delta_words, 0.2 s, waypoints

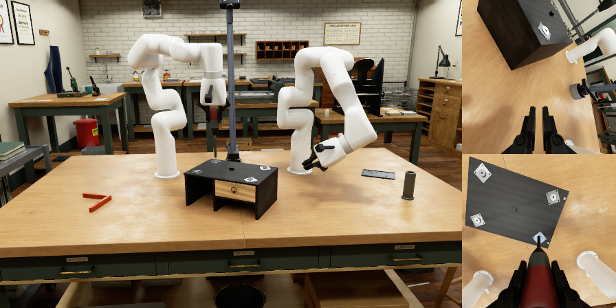R -71 250 1435, 0 100 -1, -99 0 16, 36. L 314 449 1411, -81 54 21, -28 -68 67, 10. Camera 585, 0 27 96, 100 1 0

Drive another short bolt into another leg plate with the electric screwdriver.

R left 4 down 2 near 2 tipaway 0 close 36 L right 50 down 10 tipaway 10 ccw 9 tipright 7
